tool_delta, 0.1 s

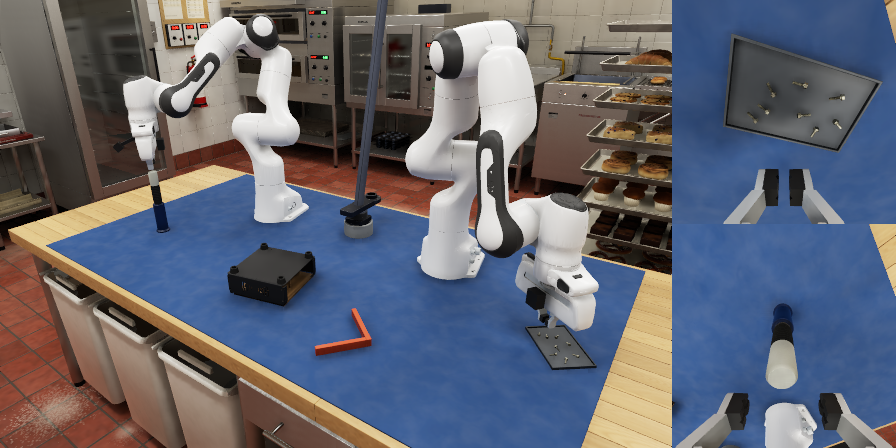R -649 464 1608, 0 100 0, -26 0 97, 54. L 451 641 897, 0 100 -1, 31 0 -95, 8. Camera 717, -1 40 91, 100 3 0

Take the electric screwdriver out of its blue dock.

R500500500 L505499502500501472501
